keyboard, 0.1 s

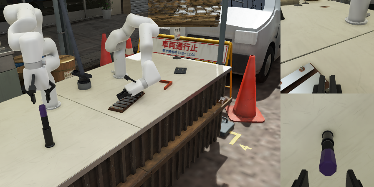R -471 500 1097, 0 100 0, -99 0 -14, 54. L -144 696 1529, -88 34 -34, -36 0 93, 6. Camera 757, -1 41 91, 100 3 0

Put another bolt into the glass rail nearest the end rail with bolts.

L> f1 x6
